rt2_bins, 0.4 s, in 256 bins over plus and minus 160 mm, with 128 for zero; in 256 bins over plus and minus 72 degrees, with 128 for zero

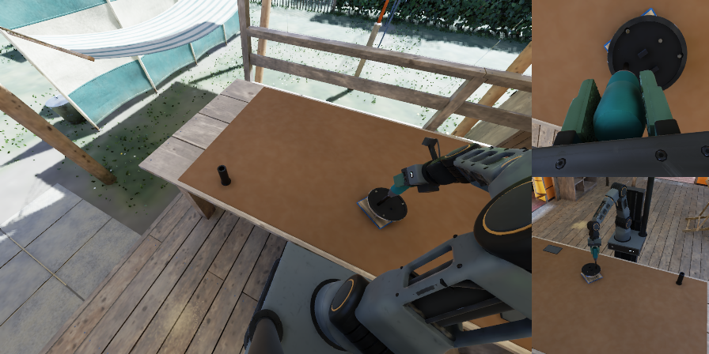R 489 -86 237, 31 16 -94, 43 -90 -1, 37. Base. Head 25 56. Camera 3 197 736, 51 24 -83, 42 -91 0

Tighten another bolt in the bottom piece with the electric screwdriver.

0 129 128 129 128 128 128 180 128 128 128 128 128
